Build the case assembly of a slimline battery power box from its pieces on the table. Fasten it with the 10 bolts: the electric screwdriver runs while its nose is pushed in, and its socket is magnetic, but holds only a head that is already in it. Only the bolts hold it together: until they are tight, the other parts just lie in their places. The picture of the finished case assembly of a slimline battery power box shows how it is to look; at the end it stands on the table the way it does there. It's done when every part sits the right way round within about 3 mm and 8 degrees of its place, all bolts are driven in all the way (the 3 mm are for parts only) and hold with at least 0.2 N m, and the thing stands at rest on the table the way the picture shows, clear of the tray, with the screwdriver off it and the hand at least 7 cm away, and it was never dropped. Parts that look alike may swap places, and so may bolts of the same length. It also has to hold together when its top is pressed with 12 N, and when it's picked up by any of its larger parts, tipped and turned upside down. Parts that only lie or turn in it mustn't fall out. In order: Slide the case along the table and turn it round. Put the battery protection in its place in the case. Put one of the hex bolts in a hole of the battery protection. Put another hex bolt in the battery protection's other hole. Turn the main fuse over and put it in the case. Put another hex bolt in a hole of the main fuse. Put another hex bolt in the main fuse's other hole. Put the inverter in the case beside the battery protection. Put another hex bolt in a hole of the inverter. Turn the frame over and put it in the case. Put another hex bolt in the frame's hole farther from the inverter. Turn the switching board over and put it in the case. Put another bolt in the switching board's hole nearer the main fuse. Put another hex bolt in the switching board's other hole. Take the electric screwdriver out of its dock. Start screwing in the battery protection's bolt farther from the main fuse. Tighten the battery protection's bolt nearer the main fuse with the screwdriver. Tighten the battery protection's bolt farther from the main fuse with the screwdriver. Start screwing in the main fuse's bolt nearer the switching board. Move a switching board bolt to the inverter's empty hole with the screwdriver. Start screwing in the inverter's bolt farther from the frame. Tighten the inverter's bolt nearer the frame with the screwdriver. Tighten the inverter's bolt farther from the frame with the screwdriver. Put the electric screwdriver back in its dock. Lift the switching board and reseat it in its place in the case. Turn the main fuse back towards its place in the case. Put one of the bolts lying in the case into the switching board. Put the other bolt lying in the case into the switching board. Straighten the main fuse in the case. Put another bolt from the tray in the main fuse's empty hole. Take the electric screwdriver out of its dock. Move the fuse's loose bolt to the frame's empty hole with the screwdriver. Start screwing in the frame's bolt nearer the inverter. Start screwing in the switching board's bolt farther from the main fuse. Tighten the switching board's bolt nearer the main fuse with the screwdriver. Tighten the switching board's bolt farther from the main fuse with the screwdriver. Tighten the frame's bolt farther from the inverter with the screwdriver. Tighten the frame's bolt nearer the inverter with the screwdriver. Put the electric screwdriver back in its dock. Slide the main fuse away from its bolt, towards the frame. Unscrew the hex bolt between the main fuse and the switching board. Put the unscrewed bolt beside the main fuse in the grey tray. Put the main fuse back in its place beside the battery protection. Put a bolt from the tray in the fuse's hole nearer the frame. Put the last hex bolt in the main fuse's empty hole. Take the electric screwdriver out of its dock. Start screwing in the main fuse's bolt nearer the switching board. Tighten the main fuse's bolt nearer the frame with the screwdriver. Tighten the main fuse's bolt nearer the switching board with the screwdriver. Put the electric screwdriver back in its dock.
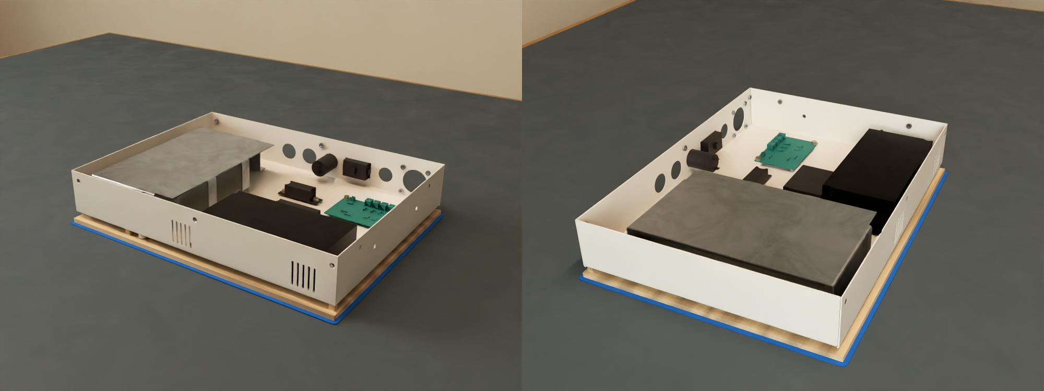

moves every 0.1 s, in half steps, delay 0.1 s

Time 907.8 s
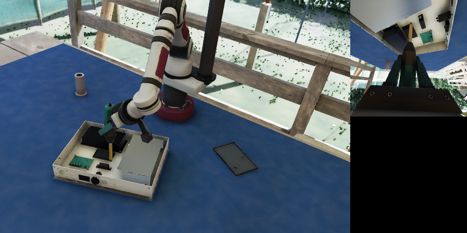C536 R463660447450576543434499425034

R499508502
R499510502
R499508502
hold
R499506502
